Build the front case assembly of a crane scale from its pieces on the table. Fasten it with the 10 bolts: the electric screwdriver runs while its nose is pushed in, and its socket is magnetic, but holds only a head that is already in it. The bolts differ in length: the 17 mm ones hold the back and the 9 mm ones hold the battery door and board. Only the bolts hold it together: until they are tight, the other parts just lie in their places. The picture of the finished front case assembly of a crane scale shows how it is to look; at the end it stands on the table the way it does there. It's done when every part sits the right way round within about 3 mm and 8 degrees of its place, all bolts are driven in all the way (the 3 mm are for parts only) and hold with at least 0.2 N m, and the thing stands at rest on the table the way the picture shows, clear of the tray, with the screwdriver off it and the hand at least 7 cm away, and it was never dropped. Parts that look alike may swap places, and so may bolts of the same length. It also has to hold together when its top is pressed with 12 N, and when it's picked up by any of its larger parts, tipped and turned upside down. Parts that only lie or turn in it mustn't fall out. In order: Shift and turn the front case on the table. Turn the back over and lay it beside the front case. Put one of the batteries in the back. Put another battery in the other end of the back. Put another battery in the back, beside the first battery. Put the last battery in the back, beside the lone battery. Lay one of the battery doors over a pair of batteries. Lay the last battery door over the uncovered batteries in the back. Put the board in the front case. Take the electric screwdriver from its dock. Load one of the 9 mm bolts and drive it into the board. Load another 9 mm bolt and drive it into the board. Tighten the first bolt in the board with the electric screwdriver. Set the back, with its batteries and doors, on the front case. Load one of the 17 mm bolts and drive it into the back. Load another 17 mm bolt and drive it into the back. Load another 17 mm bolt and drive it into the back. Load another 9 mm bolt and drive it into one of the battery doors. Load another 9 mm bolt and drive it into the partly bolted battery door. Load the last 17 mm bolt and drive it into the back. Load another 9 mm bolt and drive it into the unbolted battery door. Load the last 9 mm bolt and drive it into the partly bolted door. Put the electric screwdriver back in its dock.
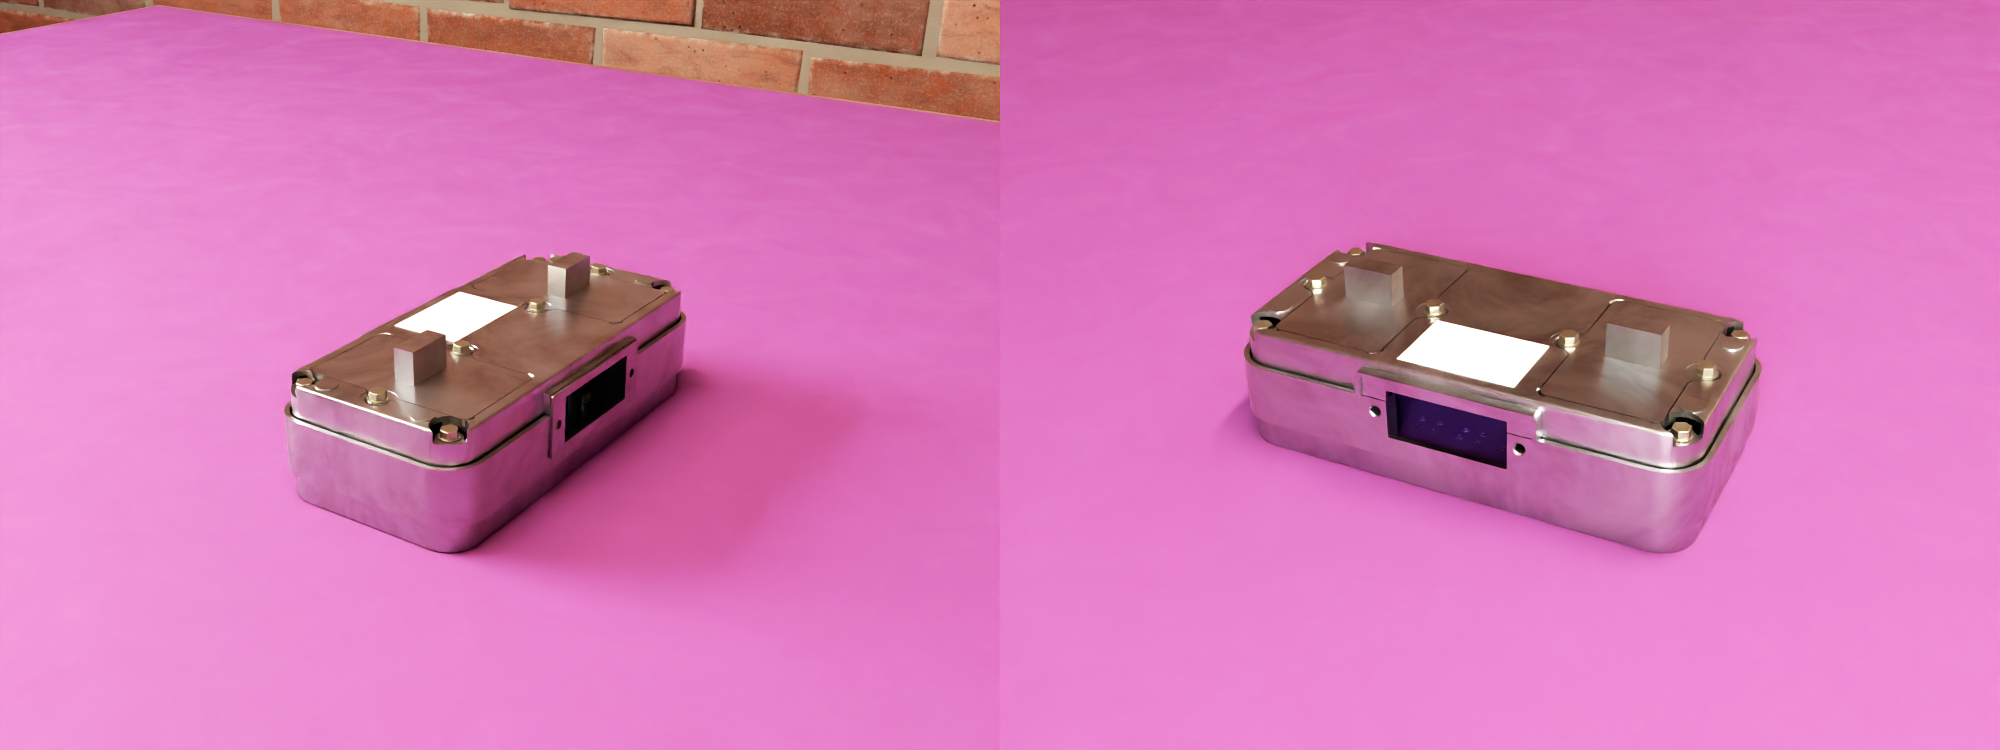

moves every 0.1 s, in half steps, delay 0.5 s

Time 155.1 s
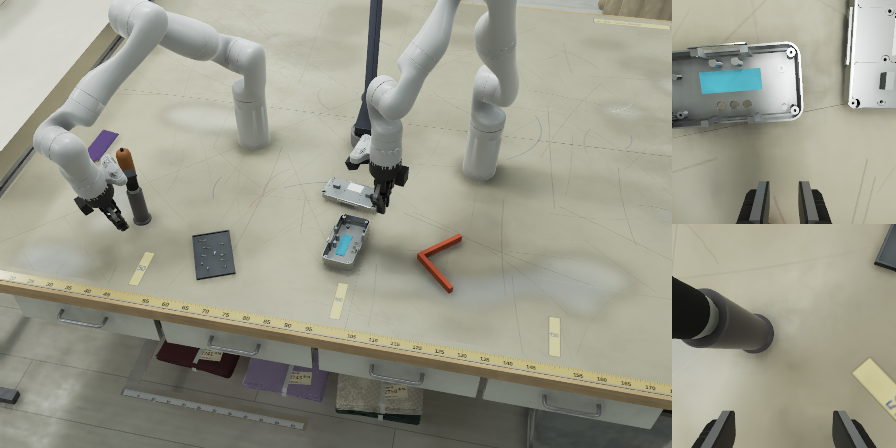C546 R355808555510595529561517423064e387692587 L524801553500600500541500591020e573665578

R469504601503480495500
R476504604503482495500
R480504605503482497500
R484506606503482497500
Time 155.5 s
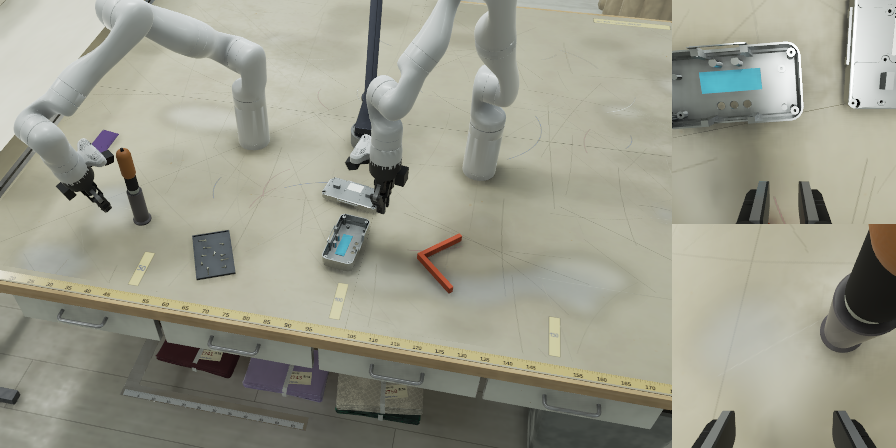C546 R342808573508594533573517433064e379690595 L524801553500600500541500591020e573665578

R483506608505484497500
R482504606505484497500
R481504602503482497500
R480502605503482497500
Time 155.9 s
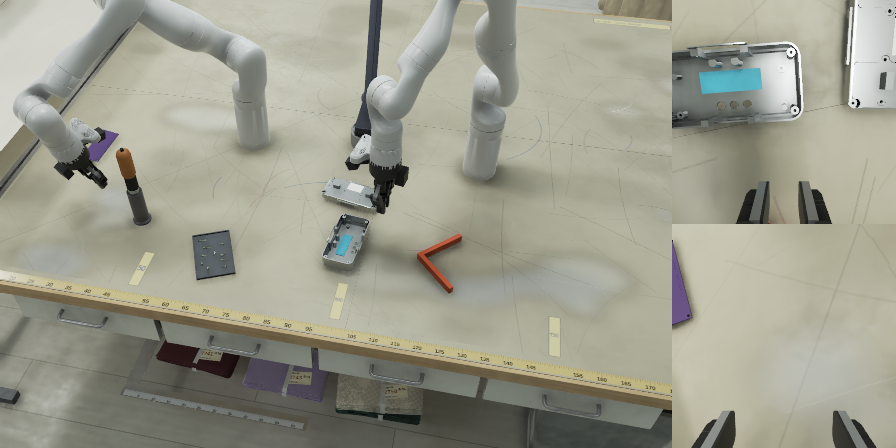C546 R335809592507593536581516443064e377687603 L524801553500600500541500591020e573665578

R479504603503482497500
R479502603503482495500
R480510595503484497500
R481526574503488497500
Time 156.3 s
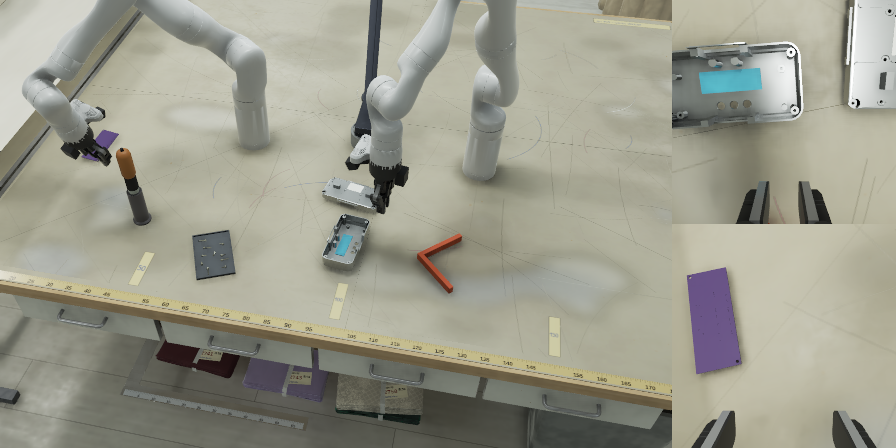C546 R331811617504591540589515457064e375681615 L524801553500600500541500591020e573665578

R489536543
R492534520502498500500
R495522503500498502500
hold
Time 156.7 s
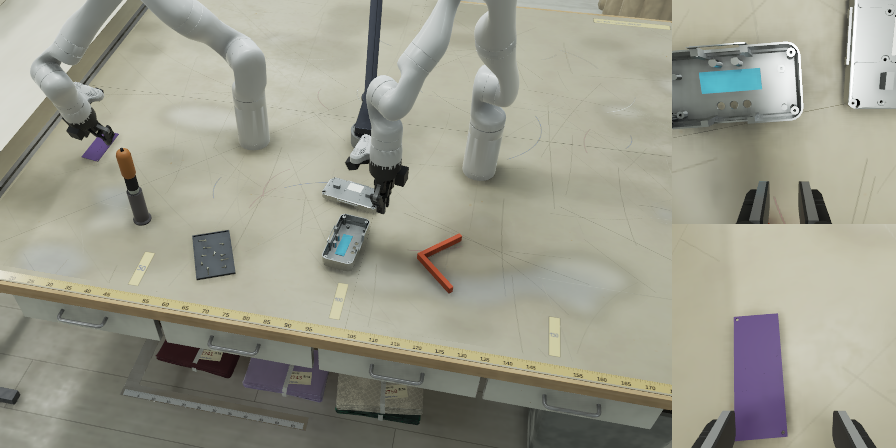C546 R327811637502591542594513468064e373680622 L524801553500600500541500591020e573665578

hold
R500500498
hold
hold
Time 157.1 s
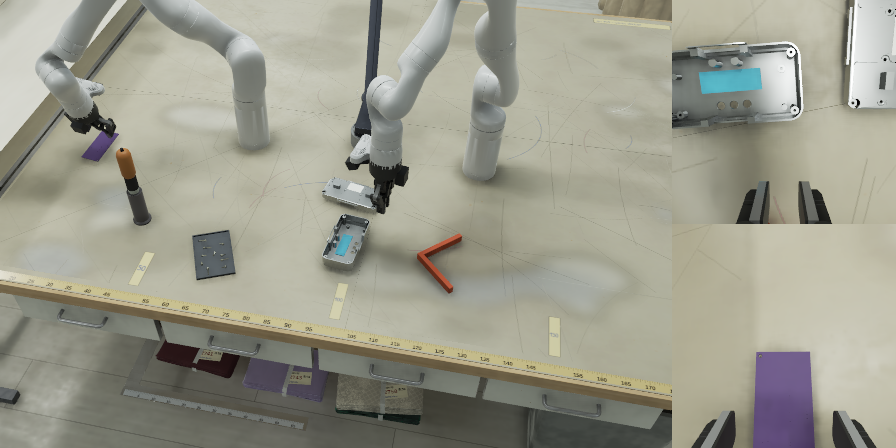C546 R323818648501590544596512473064e367683625 L524801553500600500541500591020e573665578

hold
hold
hold
hold
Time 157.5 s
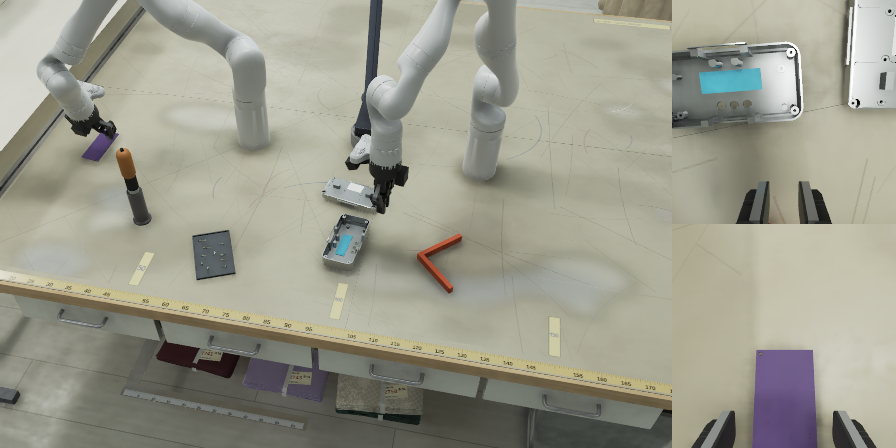C546 R323819648500590544596513474064e367683625 L524801553500600500541500591020e573665578

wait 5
R500506500
R500514498
R500524498
R498530498
R496528501
R498520500
hold
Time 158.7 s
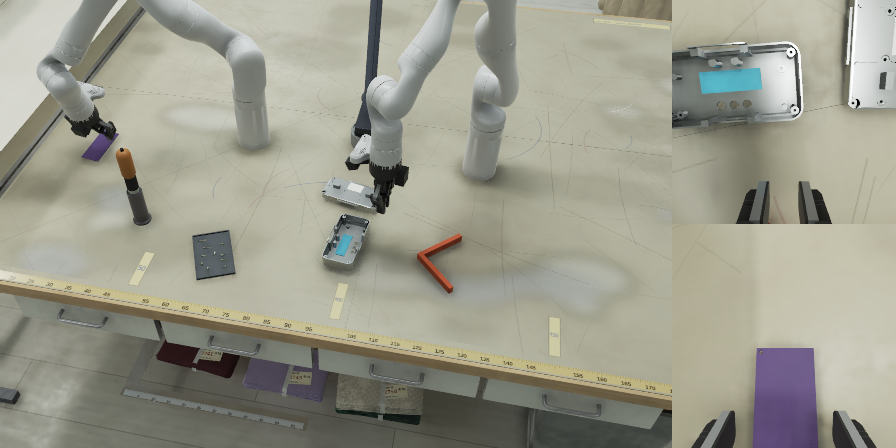C546 R323820648500590544596513474064e367683625 L524801553500600500541500591020e573665578

R500502500
hold
hold
hold
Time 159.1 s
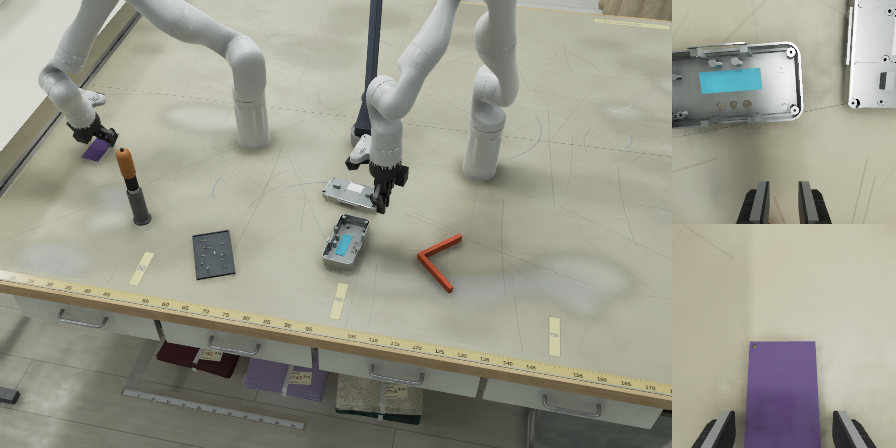C546 R323825648500590544596513474064e364687623 L524801553500600500541500591020e573665578

R500500500500500500480
hold
hold
R500500500
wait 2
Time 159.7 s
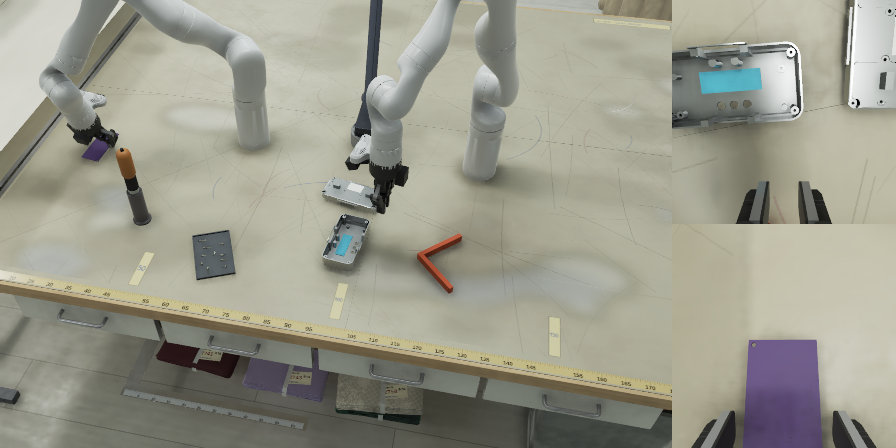C546 R323826647500590544596513474063e363688622 L524801553500600500541500591020e573665578

R500500500500500500490
hold
hold
hold
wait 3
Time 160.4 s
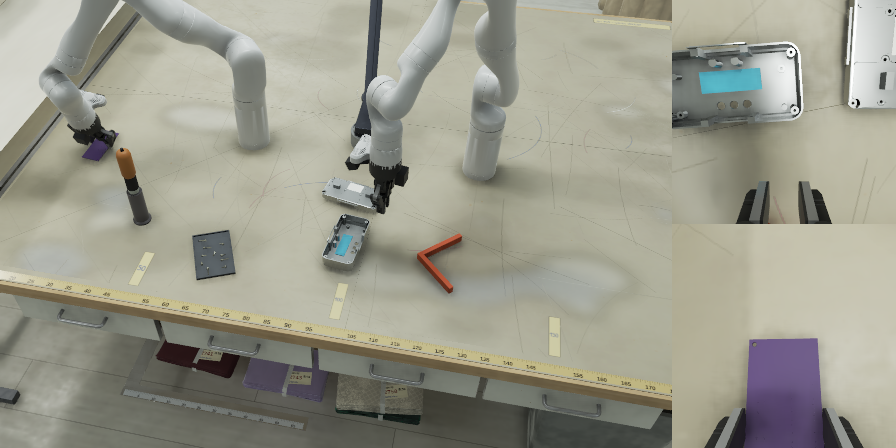C546 R323826647500590544596513474051e363688622 L524801553500600500541500591020e573665578

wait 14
R498492500 L507500492
R500480500 L517500484
R505458497500496500500 L538500469
R514444491500492500500 L556500457
R535448472500482500500e552454505 L570500444
R553464454502470500500 L575500439
R568476438504460499500 L573498441
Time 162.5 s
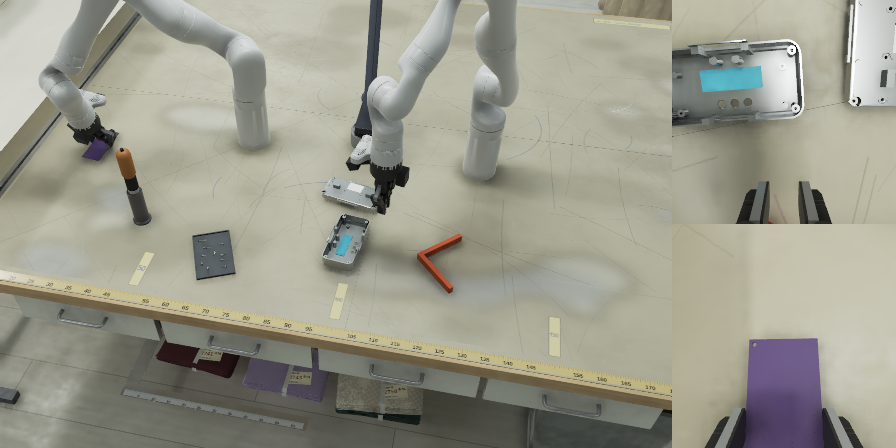C546 R323824648500590544596513474051e364687623 L525801551500600500541500591020e574665577

R574482435504458499500 L564500447e527500490
R580484435502458500500 L545500464
R580482435502458500500 L530498477
R578482436502458500500 L512498491
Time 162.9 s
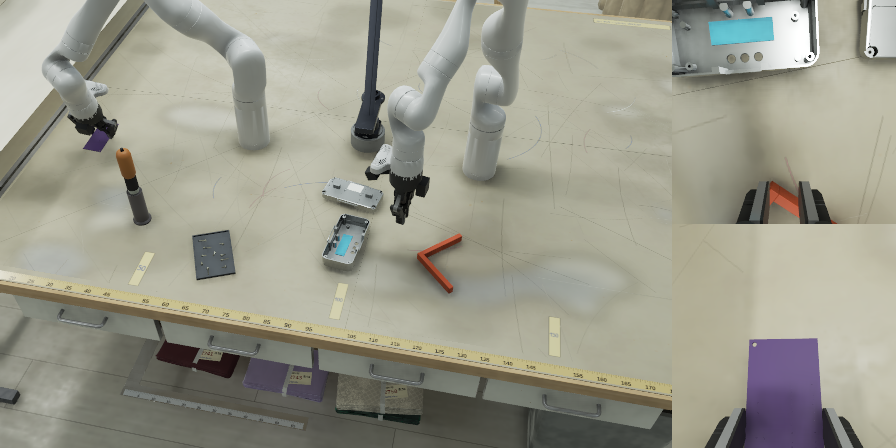C546 R330814642494590543598513487051e375677624 L539801540500600500541500591020e582664575

R576484436502458498500
R575486432502458498500
R573488431502458498500
R573488433502456500500
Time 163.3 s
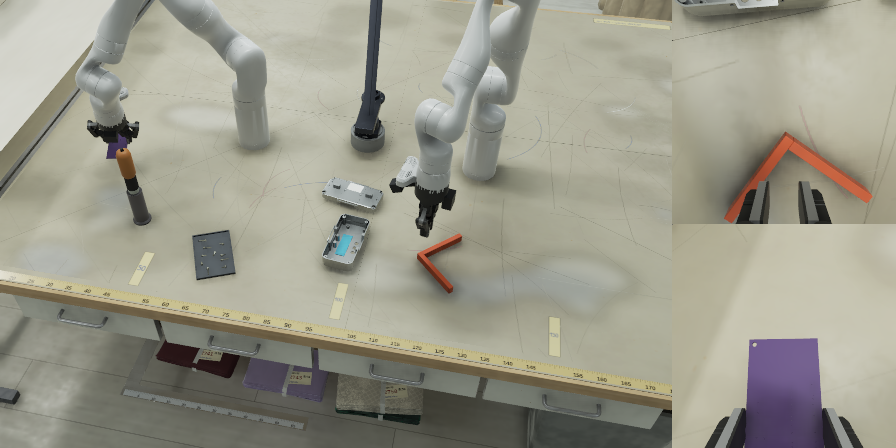C546 R344811630482589542598513515051e387672619 L549801533499600500541500591020e586664573

R575488432502456500500 L500500500
R574490428502458500500
R574492425502458498500
R574494425502458498500
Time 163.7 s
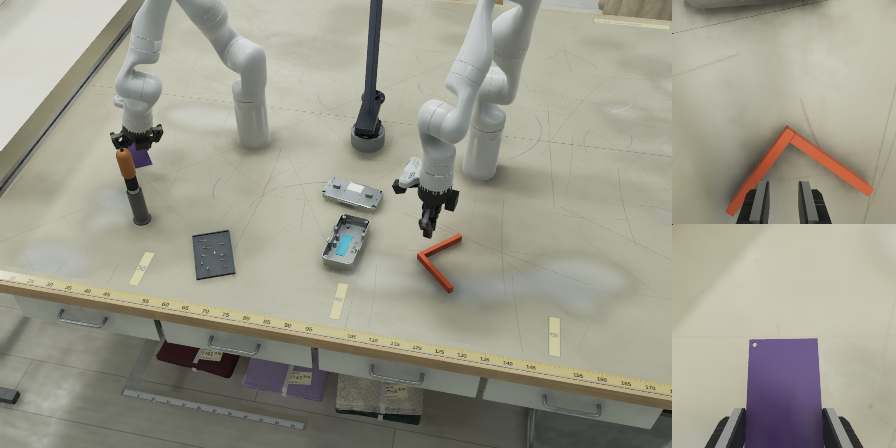C546 R360807616470589535589512545051e401666616 L550801532500600500541500591020e587664573

R574496427502458500500
R579498432504456499500
R584496433502456500500
R587496438502456500500
